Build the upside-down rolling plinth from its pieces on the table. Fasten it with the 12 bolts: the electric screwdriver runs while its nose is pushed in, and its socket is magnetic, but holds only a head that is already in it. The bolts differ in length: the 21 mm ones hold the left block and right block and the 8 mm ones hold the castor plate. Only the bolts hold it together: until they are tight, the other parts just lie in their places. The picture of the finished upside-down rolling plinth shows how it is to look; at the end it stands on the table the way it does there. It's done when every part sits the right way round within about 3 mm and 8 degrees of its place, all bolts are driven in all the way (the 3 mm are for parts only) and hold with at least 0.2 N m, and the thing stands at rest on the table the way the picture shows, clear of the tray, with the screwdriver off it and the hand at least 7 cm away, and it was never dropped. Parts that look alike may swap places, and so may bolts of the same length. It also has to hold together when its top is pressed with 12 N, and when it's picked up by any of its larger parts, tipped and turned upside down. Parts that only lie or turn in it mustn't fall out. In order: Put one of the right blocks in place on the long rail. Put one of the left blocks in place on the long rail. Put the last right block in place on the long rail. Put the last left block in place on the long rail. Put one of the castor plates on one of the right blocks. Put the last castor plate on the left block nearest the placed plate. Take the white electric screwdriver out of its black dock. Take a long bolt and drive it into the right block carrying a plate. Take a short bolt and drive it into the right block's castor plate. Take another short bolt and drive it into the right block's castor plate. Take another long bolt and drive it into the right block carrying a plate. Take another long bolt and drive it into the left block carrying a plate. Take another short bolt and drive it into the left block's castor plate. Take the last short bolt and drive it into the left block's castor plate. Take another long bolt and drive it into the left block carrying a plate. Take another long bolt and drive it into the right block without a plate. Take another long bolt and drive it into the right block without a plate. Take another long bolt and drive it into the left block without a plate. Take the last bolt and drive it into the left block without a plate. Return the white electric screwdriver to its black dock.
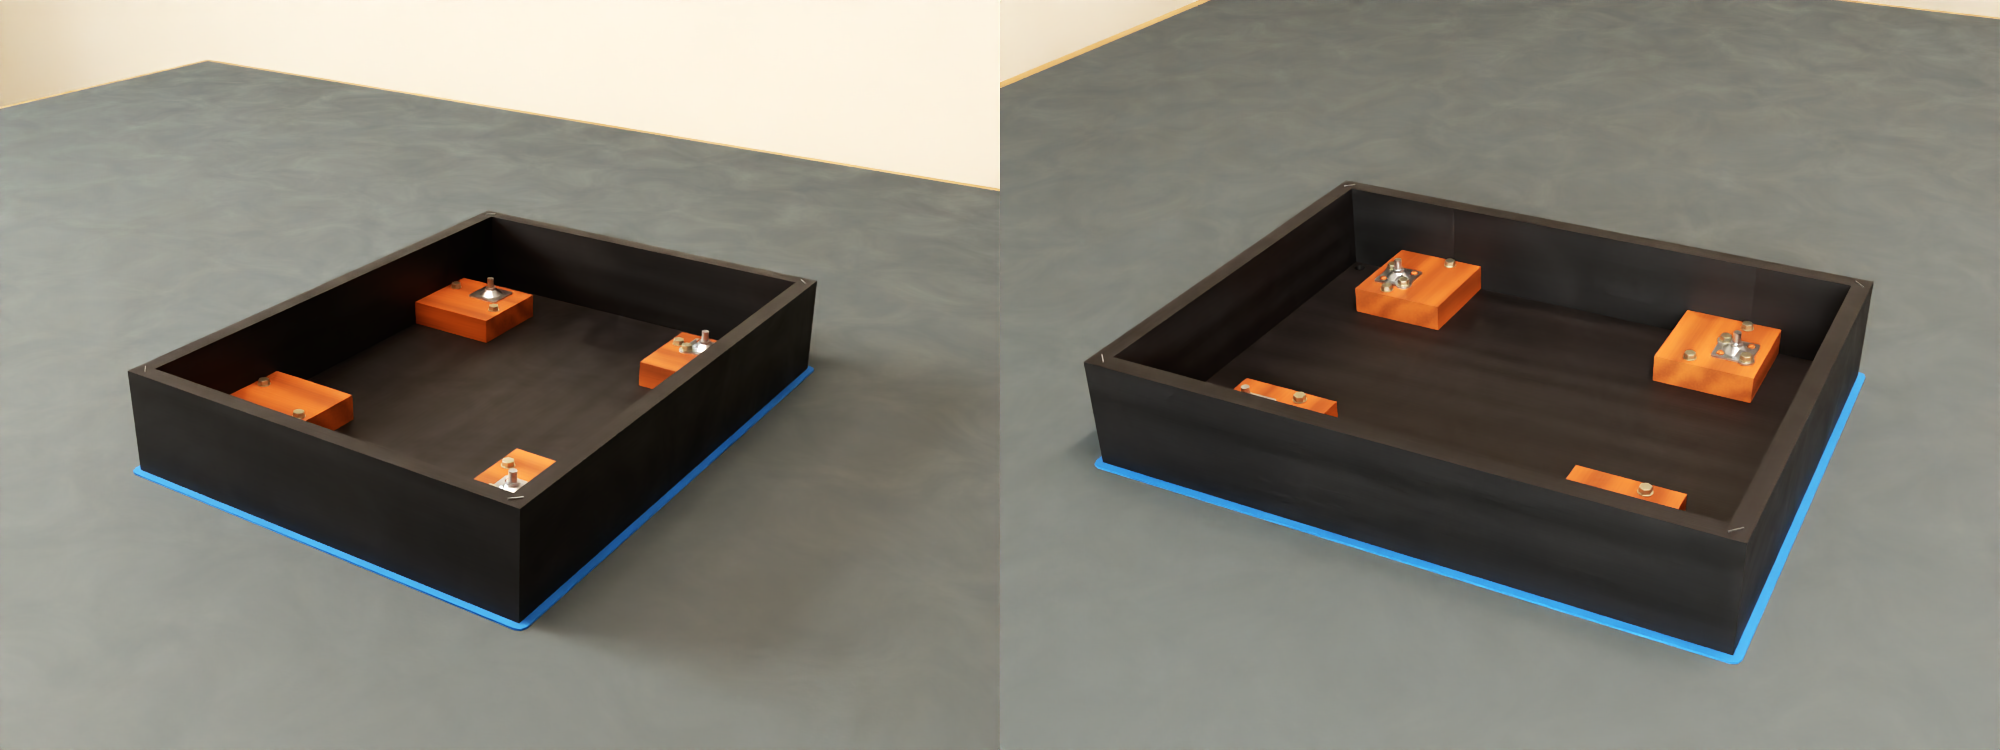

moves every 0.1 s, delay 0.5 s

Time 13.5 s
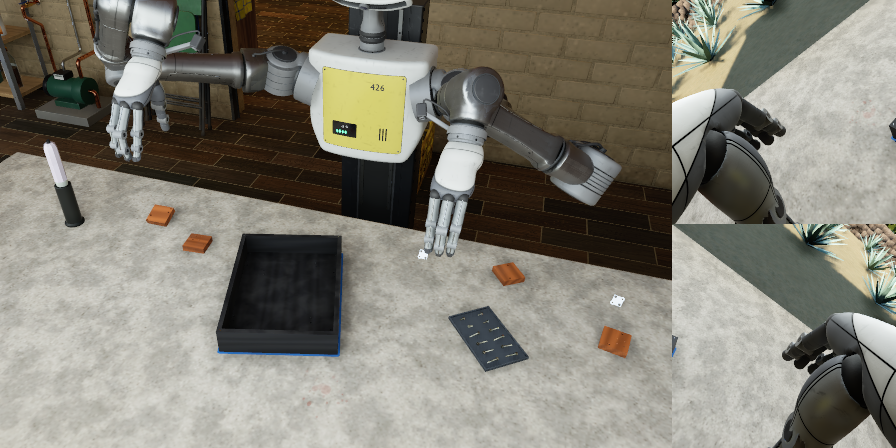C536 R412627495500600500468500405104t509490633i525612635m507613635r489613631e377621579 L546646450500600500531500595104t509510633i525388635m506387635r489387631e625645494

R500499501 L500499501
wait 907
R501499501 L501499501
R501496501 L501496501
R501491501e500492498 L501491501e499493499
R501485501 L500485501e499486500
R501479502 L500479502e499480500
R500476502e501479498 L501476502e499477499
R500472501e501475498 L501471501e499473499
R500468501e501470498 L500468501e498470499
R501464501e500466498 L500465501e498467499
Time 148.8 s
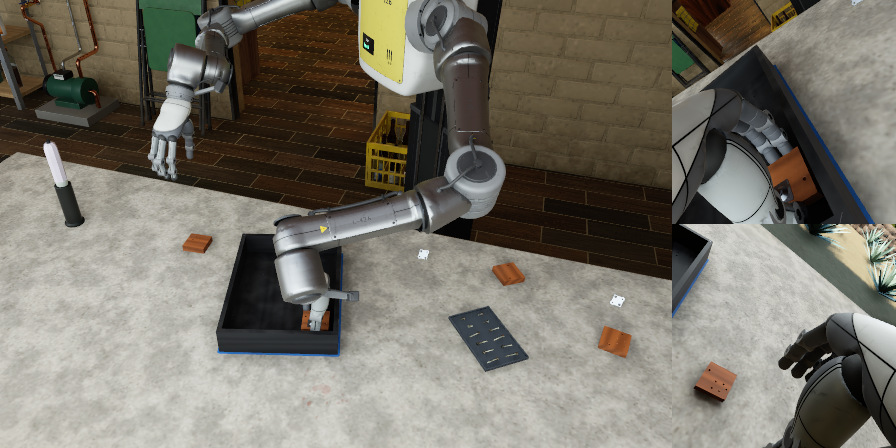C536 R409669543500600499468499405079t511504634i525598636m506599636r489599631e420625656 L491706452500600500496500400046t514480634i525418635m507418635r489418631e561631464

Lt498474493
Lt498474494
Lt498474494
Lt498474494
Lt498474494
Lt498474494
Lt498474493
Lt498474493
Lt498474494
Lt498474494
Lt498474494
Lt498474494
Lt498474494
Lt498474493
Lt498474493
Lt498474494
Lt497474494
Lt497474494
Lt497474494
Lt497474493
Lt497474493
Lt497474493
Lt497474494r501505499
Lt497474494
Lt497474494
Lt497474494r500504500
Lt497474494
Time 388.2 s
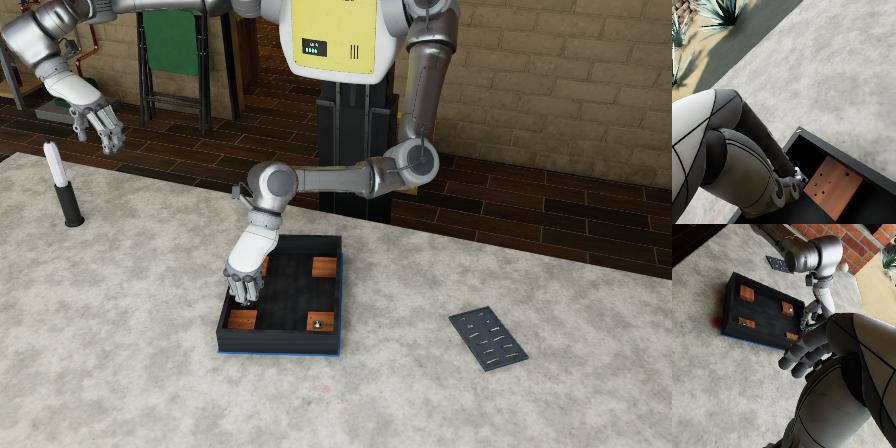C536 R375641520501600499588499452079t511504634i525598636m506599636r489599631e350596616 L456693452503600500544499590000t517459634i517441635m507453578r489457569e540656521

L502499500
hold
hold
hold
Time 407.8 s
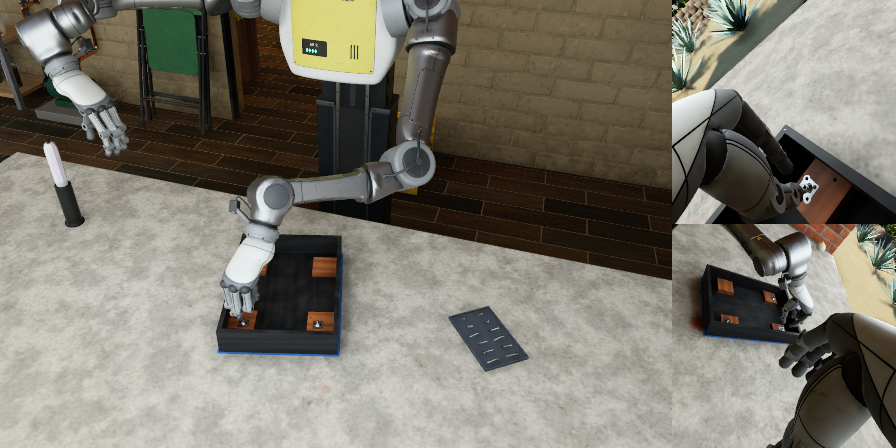C536 R380641520500600500572500430084t510501634i525601636m506601636r489602631e350592623 L456695452499600495542505591003t516464634i517435635m507453580r489457571e543658523

R513502505499530496500t500498500i500502500m500502500r500502500 L551489518502508499500
R508503509499530494500t499496500i500504500m500504500r500504500 L551489517502508500500
R503504513498529492500t500498500i500502500r500502500 L550489516502508500500
R497506517497528489500t500497499i500503499m500504499r500504500 L550489517501508499500
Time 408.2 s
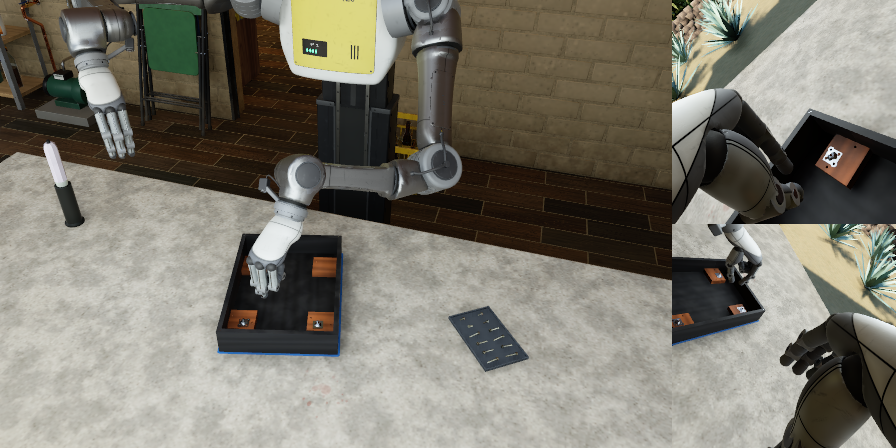C536 R389640520500600500535500406093t510497634i525605636m506605636r489606631e350591625 L473688458499600495549505587003t516464634i517435635m507453580r489457571e563662525

R489508521496526486500 L549489518501508499500
R480510526495522484500m500502500 L551489518502508500500
R474510529494518483500 L552489517502507500500
R473510528493514484500 L553489518501507499500
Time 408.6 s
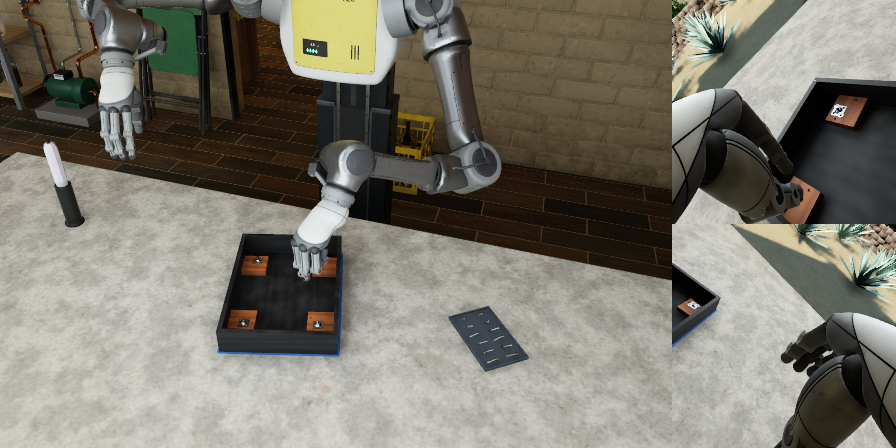C536 R394642522507600497490498400101t509492634i525610635m506609636r489610631e350596628 L494683465499600496559504581003t516464634i517435635m507453580r489457571e585661529

R476509524493510486500 L552490517501508499500
R479507521493508489500 L549492515501508500500
R482506519494507491500e510469515 L545493514502507500500
R486507517495505492500 L540493513502506499500
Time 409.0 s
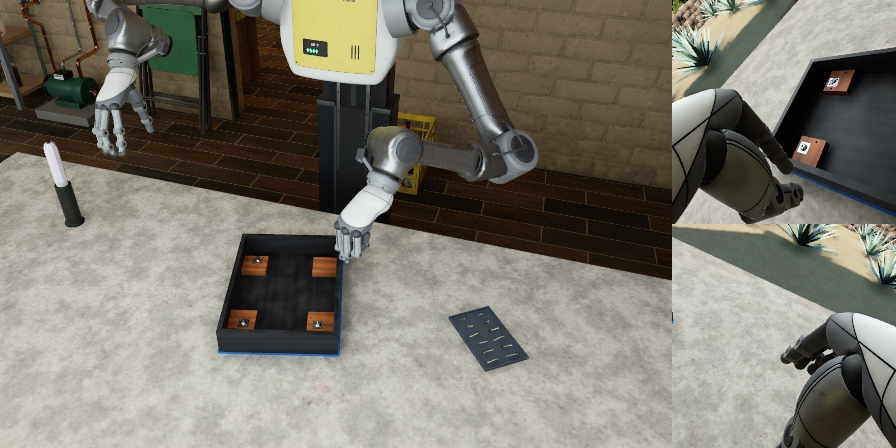C536 R389645531525596485456498410103t509490633i525608636m506613635r489613631e351589646 L515679472499600497568503573003t516464634i517435635m507453580r489457571e607656537

R488507516495504492500e505497513 L535492512501505499500
R488506515496504493500 L531492511501504500500
R485506517495505492500 L533491511501505500500
R479508522492508490500 L540490513501506500500
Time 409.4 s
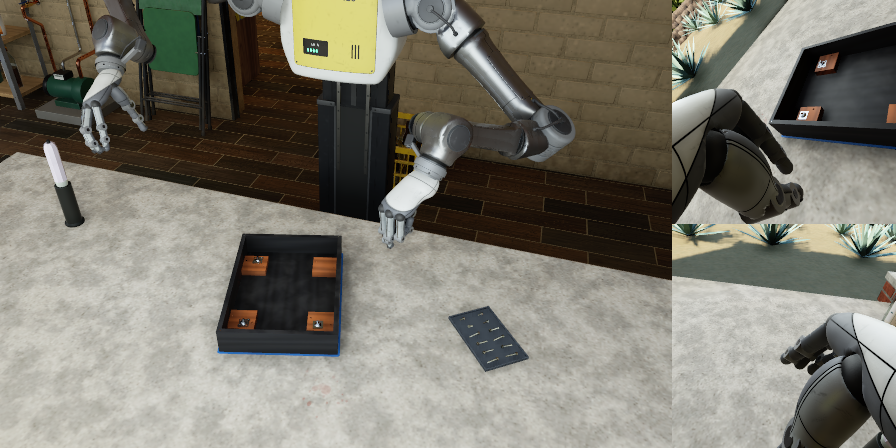C536 R379648540539587471443498418104t509490633i525607636m506613635r489613631e356574657 L536675479499600497576502565003t516464634i517435635m507453580r489457571e626645547

R472512530488510487500 L540490513500506499500
R467514537485511485500 L532492512500505499500
R464516539483513484500 L520496508501503500500
R462518536482514484500 L509499504
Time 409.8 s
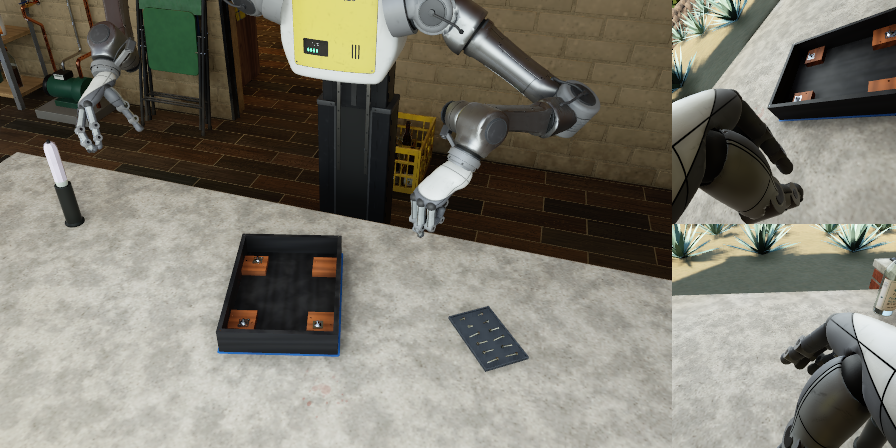C536 R374651545546581463438499422104t509490633i525607636m506613635r489613631e358577665 L550672484499600499580501560003t516464634i517435635m507453580r489457571e638634556

R460519530481514485500
R458519522479514485500
R458520511478514486500
R460520498479513488500
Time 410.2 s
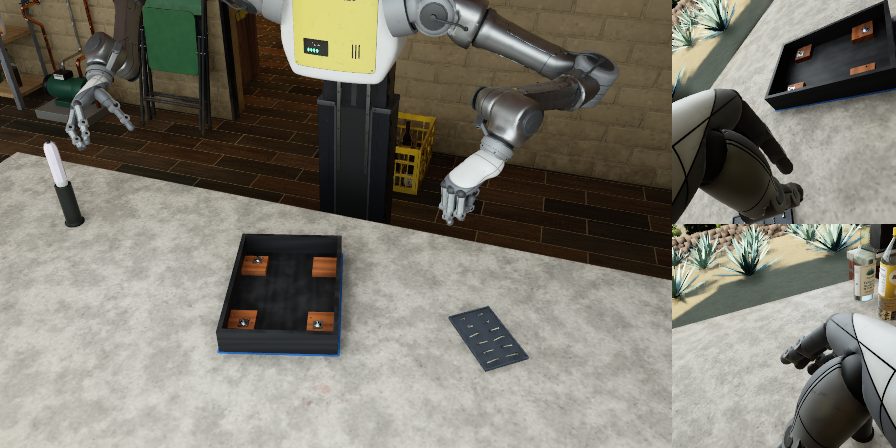C536 R362655557553562442427499432104t509490633i525607636m506613635r489613631e368601688 L565668489500600498585501553003t516464634i517435635m507453580r489457571e647622565

R466518490482512490500e519563472
R475513488486509493500
R485508491491506496500
R494502496
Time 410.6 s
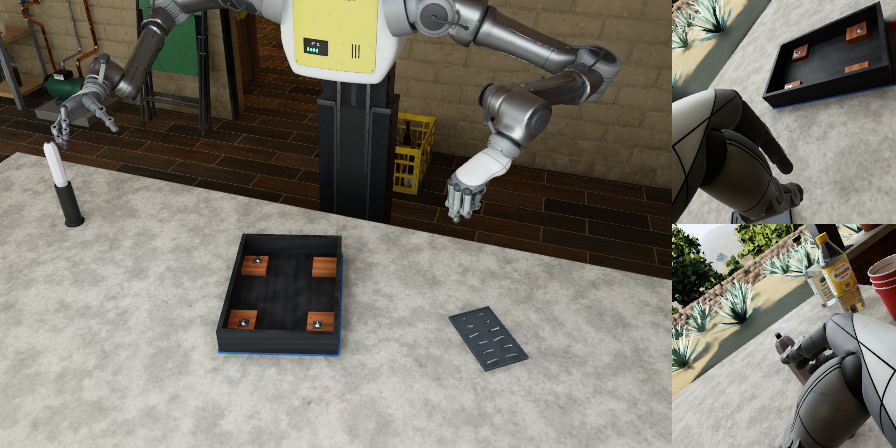C536 R344661568549529418414500448104t509490633i525607636m506613635r489613631e381629694 L566668489500600499585501553003t516464634i517435635m507453580r489457571e647622565

L501499501
R501499500500501500500
hold
R500499500
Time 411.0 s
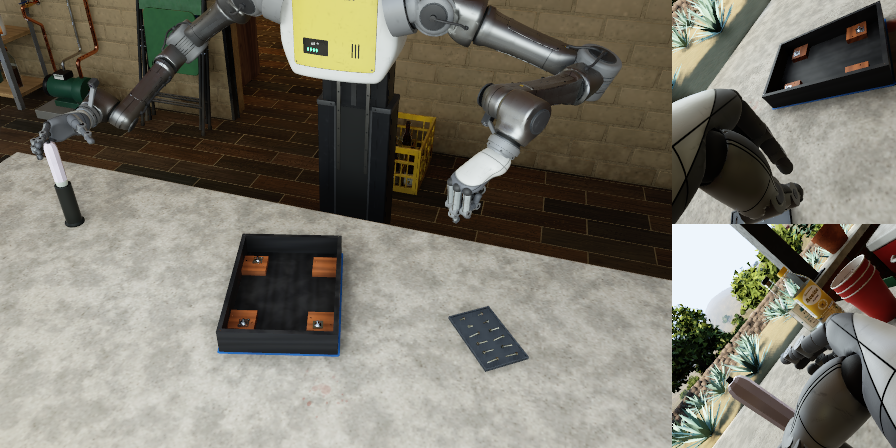C536 R330667564539502408408500461104t509490633i525607636m506613635r489613631e387649684 L566668489500600500585500553003t516464634i517435635m507453580r489457571e647621565

hold
hold
hold
hold
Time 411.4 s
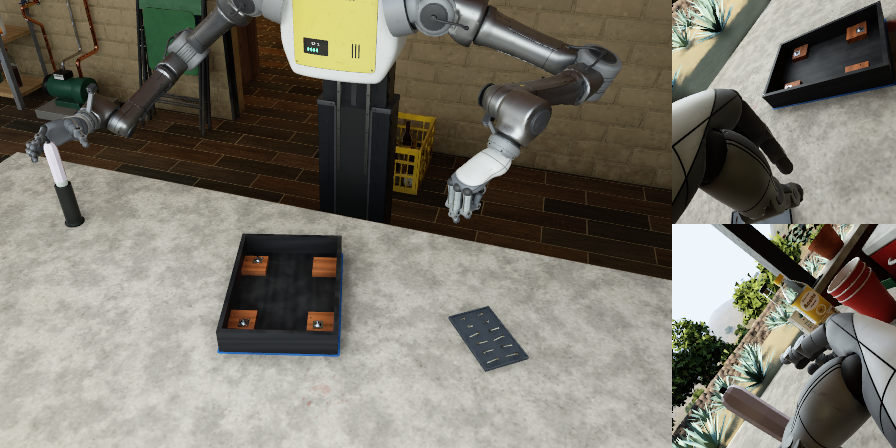C536 R329668563537500407407500463104t509490633i525607636m506613635r489613631e387650683 L566668489500600499585501553003t516464634i517435635m507453580r489457571e647621565

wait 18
R501499500
R504499492
R507499482
R511498471
R515498463
R517499460
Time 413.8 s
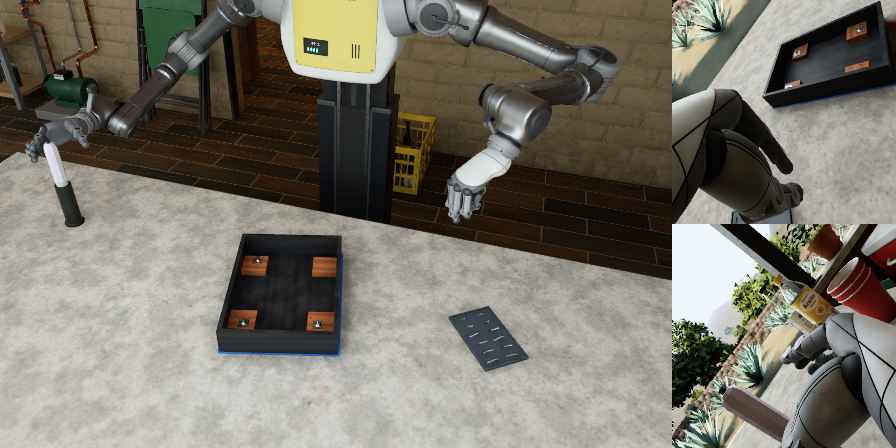C536 R329668563537500407407500463104t509490633i525607636m506613635r489613631e387650683 L566668489500600499585500553003t516464634i517435635m507453580r489457571e647621565

R516499461
R514499466
R511498471
R509498477
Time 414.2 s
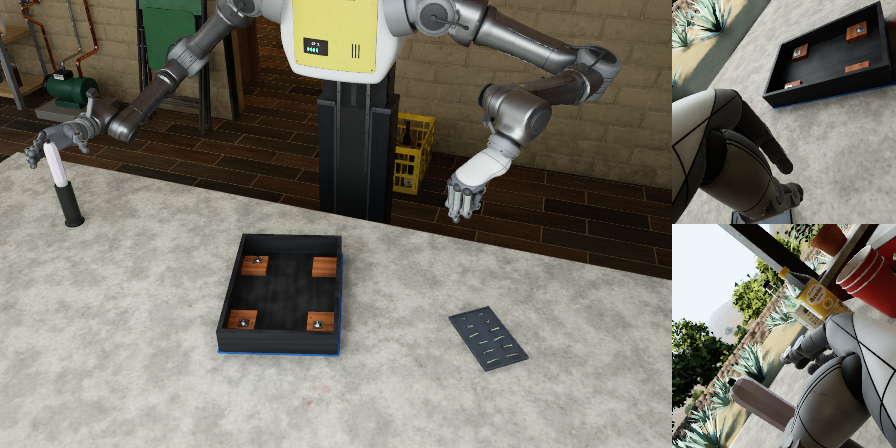C536 R334667551537500407407500463104t509490633i525607636m506613635r489613631e388656676 L566668489500600499585500553003t516464634i517435635m507453580r489457571e647621565

R507499482
R504499490
hold
hold
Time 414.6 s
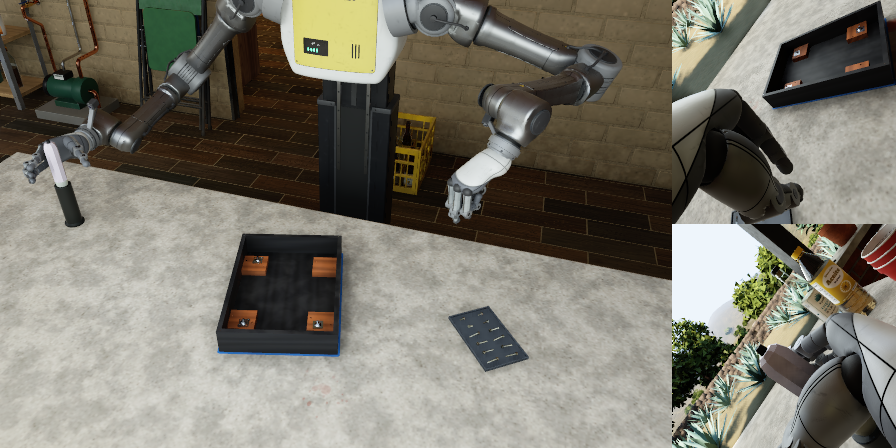C536 R339667536537500407407500463104t509490633i525608636m506613635r489613631e389664665 L566668489500600500585500553003t516464634i517435635m507453580r489457571e647621565

R501499500
R501499500
Rt500502501i500499500m500499500
Rt502516504i499468499m500484499r499492501
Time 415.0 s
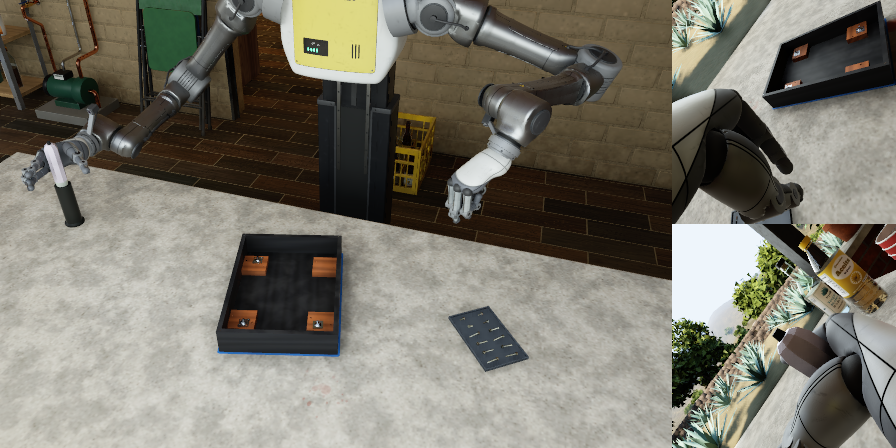C536 R341667531537500407407500463104t509490633i525608636m506613635r489613631e390666661 L566668489500600499585500553003t516464634i517435635m507453580r489457571e647621565

Rt508548500i498439476m499446481r499463497
Rt513569485i497441443m499434453r500429464
Rt512561476i502474436m500453442r501439437
Rt507534479m500485457r501470440
Rm500499479r501497469
Rt502506493i499501494m500502494
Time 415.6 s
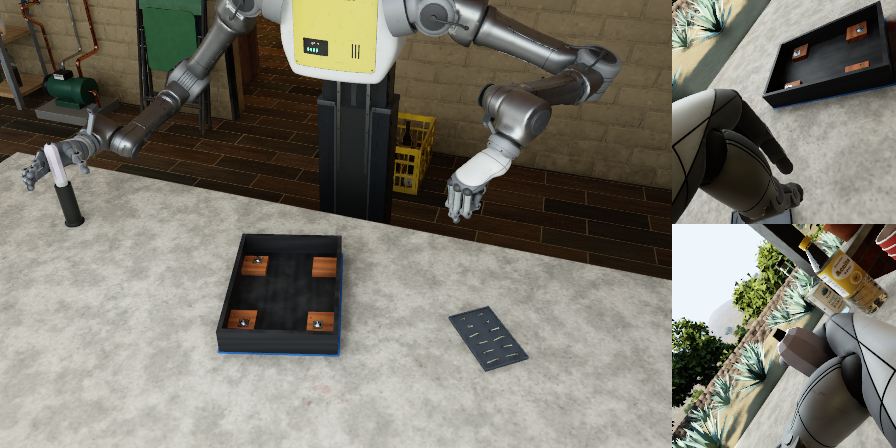C536 R341667531537501407407500463079t510499635i523586638m506602635r488608632e390666661 L566668489500600500585500553003t516464634i517435635m507453580r489457571e647621565

Ri499500494m500502495r501501495
Rt501505496i499500494m500502495r500501494
R502496501t501504498i499501494m501501493r500501493
R501489502i499502494r500501492
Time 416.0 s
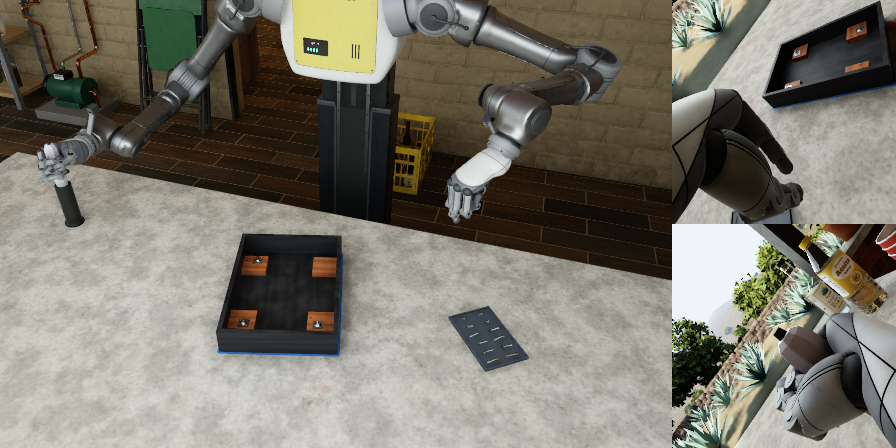C536 R341667531537501407407500463000t522563617i523544576m505543576r489539571e389666661 L566668489500600500585500553003t516464634i517435635m507453580r489457571e647621565

R500480502i500502493m501502493r500502493
R501470502i500502493r500503493
R501464502i500503493m500503494r500503493
R501462501t501504498i500503493m500504494r500504493
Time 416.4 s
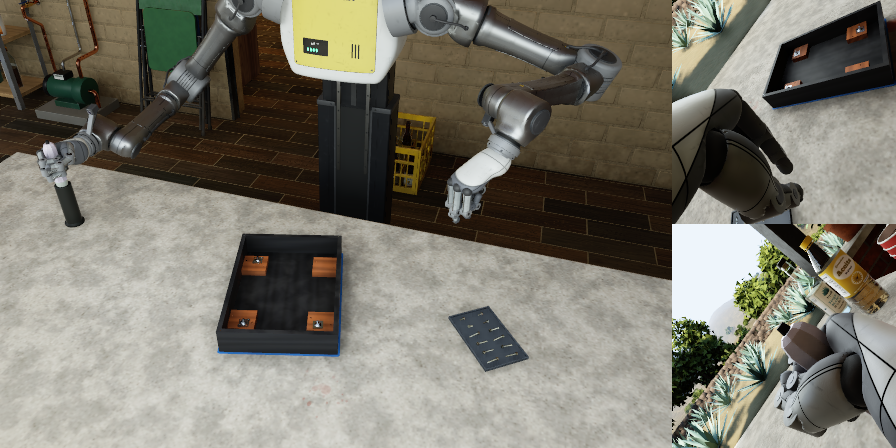C536 R341667530537501407407499463000t523565614i522543573m506543573r489539568e389666661 L566668489500600500585500553003t516464634i517435635m507453580r489457571e647621565

R500461501i500504493r500504493
R499461501m499505494r500505493
R500464501i500505493r499506493
R500471502
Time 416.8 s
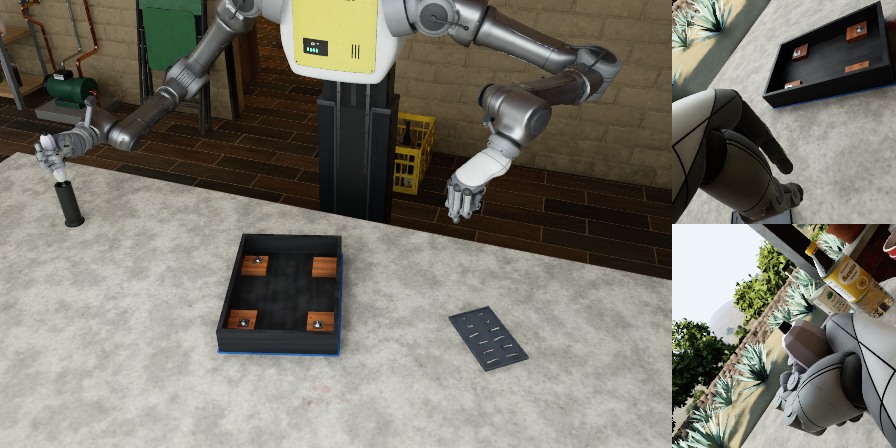C536 R341658531537500407407500463000t523565615i522543572m506541571r490538566e387663663 L566668489500600500585500553003t516464634i517435635m507453580r489457571e647621565

R500480502501500500500i500506493r499506493
Rm500506496r500507493
R501497501
Ri501506493
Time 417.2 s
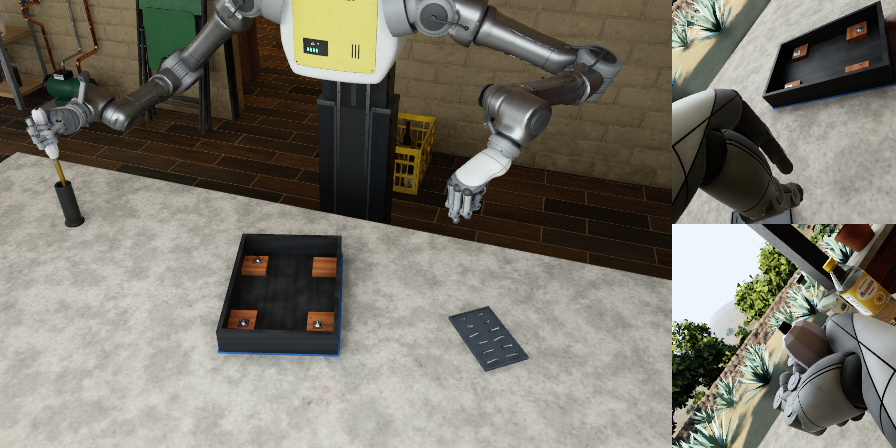C536 R341642531537500407407500463000t523564615i522543570m506541569r490538565e382658664 L566668489500600500585500553003t516464634i517435635m507453580r489457571e647621565

R501498501m500506495
Rr499507493
Rt501504497m500507495
hold
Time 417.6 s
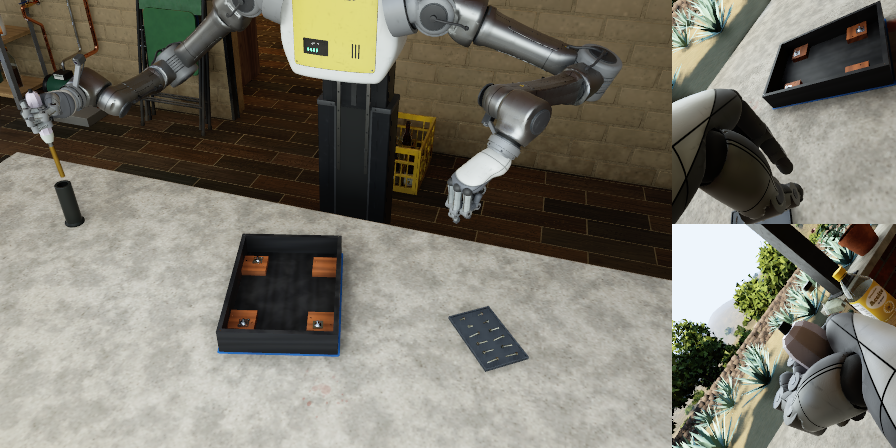C536 R341636531537500407407500463000t523565615i522543570m506542569r490539564e380655665 L566668489500600500585500553003t516464634i517435635m507453580r489457571e647621565

hold
Rm500508495
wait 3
Rm501508495
Rr500508493
hold
hold
Ri501506493
Rm500508495
Rr499507493
hold
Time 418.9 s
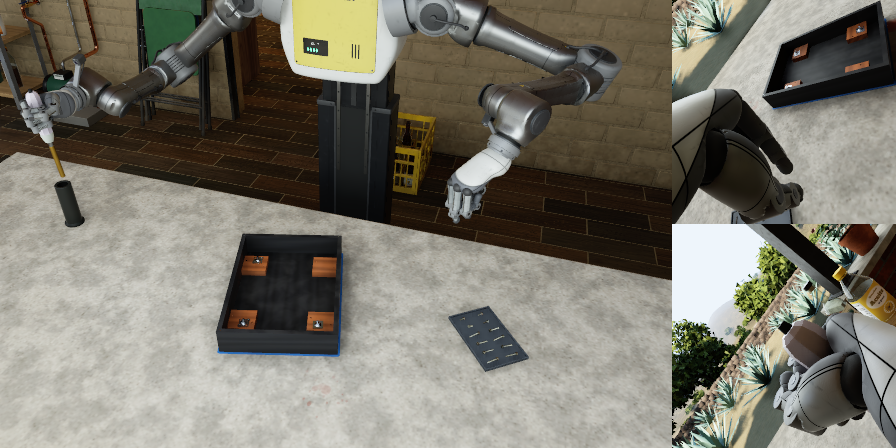C536 R341636531537500407407500463000t523565614i522543570m506543570r490539565e380655665 L566668489500600500585500553003t516464634i517435635m507453580r489457571e647621565

hold
Ri500506493m499508494
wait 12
Rm501508495
hold
hold
hold
Rr499507493
B500505500
B500514500
Rm500508494 B500525500
B500536500
Rm499508494 B500546500
B500554500
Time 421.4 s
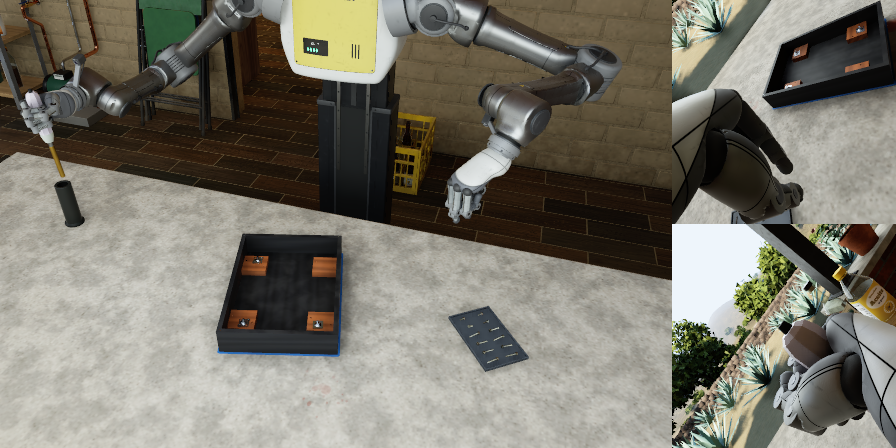C536 R341636531537500407407500463000t523565614i522543570m506543570r489539565e381655665 L566668489500600500585500553003t516464634i517435635m507453580r489457571e648621565

B500560500
B499564500
B499567500
B500567499
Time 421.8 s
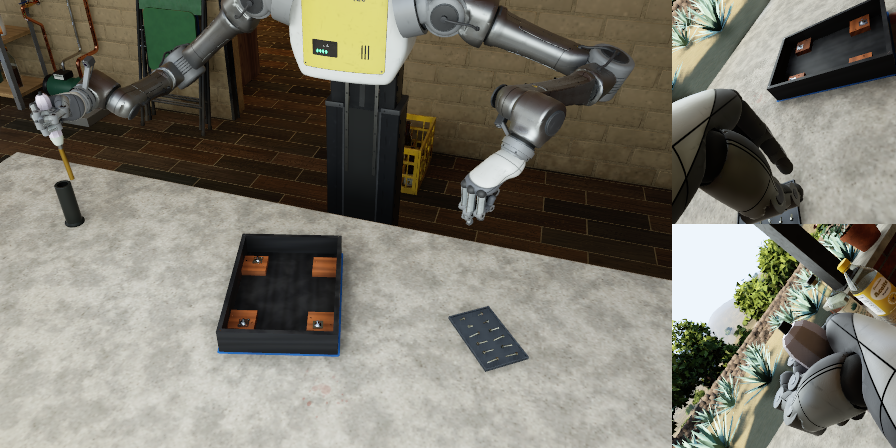C536 R352636527537500407407500463000t523565614i522543570m506543570r489539565e395655660 L577668485500600499585500553003t516464634i517435635m507453580r489457571e661621561

B500565500
B500561500
B500554500
Rm501508494 B500546500
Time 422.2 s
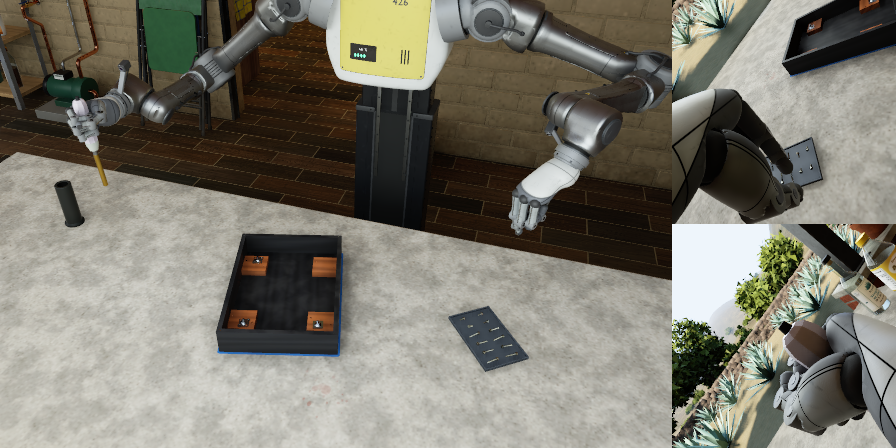C536 R374636520537500407407500463000t523565614i522543570m505543570r489539565e413655654 L599668478500600500585500553003t516464634i517435635m507453580r489457571e680621555

B500537500
B500527500
B500515500
hold
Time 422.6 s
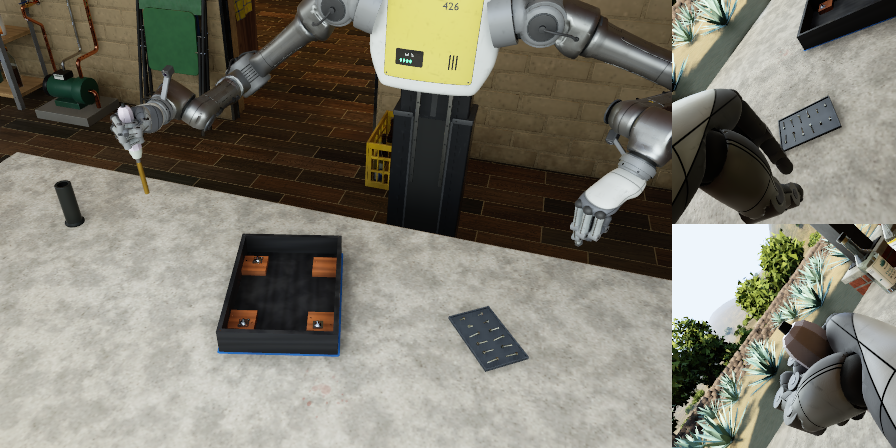C536 R401636512537500407407500463000t523565614i522543570m505543570r489539565e440655646 L626668469500600500585501552003t516464634i517435635m507453580r489457571e706621546

Rr500507492
hold
Rm500508495
hold
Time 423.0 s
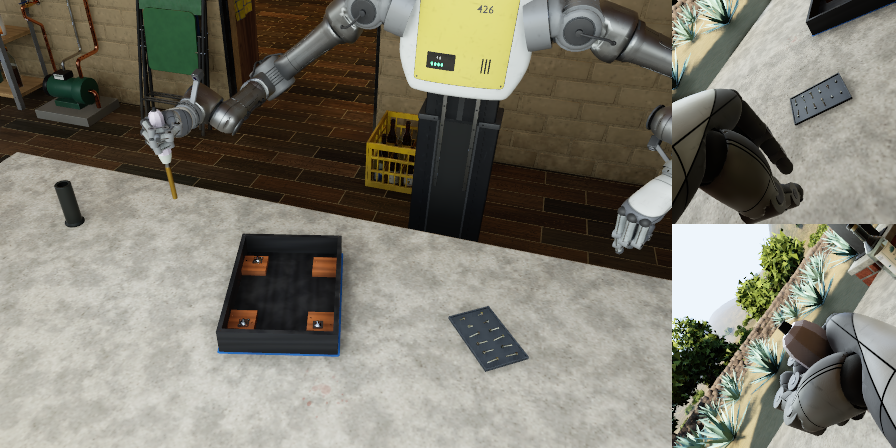C536 R416635506537500407407500463000t523565614i522543570m506543570r489539565e455655641 L642668464499600500585501552003t516464634i517435635m507453580r489457571e722621541

hold
hold
hold
Rm499508494
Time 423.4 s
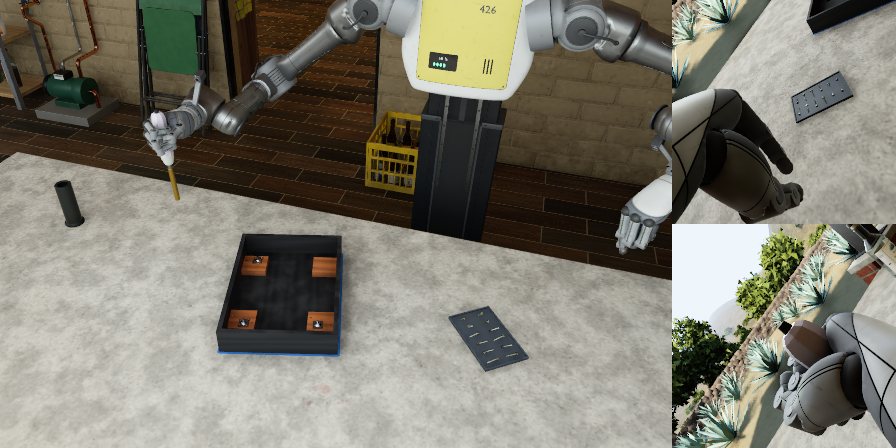C536 R416636506537500407407500463000t523565614i522543570m506543570r490539565e457655640 L642668464500600499585500552003t516464634i517435635m507453580r489457571e723621540

Rr499507493
hold
hold
hold
